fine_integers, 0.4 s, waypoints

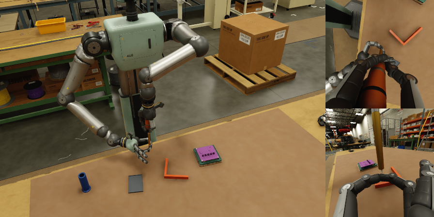R 432 -60 122, 57 82 -3, 82 -57 -1, 0, tips 0 -7 128, 23 93 137, 0 5 130, -23 92 137. L 434 -67 269, -6 -4 -100, 98 20 -7, 22, tips 0 18 145, 23 8 142, 0 -22 147, -23 7 142. Base. Camera 1501 -323 1190, -77 25 -59, 34 94 -5
43245,-5983,12237,-16768,-8665,-16128,0,0,-728,12781,2303,9260,13715,0,487,13016,-2303,9246,13654,43374,-6682,26912,-19639,-24200,1149,2187,0,1795,14537,2303,765,14225,0,-2162,14740,-2303,664,14165,0,0,0

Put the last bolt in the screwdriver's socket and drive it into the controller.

43232,-5999,12241,-16766,-8666,-16130,0,0,-660,12775,2303,9304,13647,0,363,12941,-2303,9331,13624,43375,-6683,26988,-19639,-24199,1154,674,0,-33,13819,2303,949,14041,0,838,13421,-2303,631,14189,0,0,-3
